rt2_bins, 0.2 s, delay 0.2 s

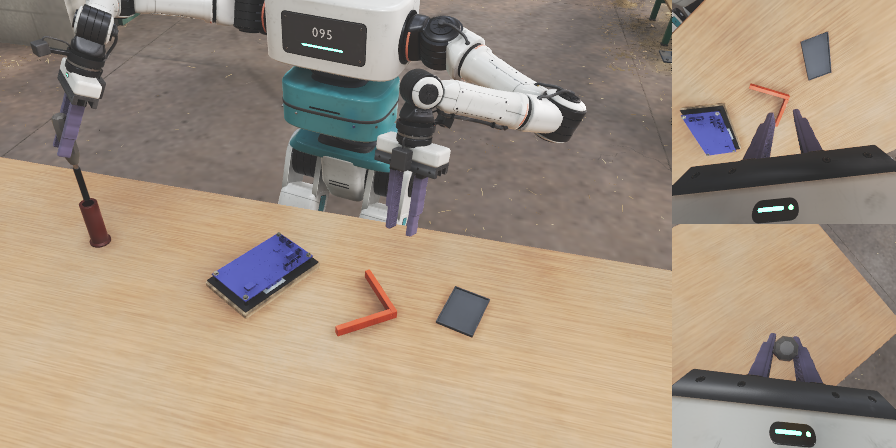R 565 -393 264, 39 -26 -88, -56 -83 0, 30. L 434 301 199, 25 3 -97, 25 96 10, 35. Base. Camera 1254 525 893, -71 -31 -64, -41 91 1

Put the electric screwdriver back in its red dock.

0 128 128 113 128 128 128 254 128 128 128 128 128 128 186 128 128 128
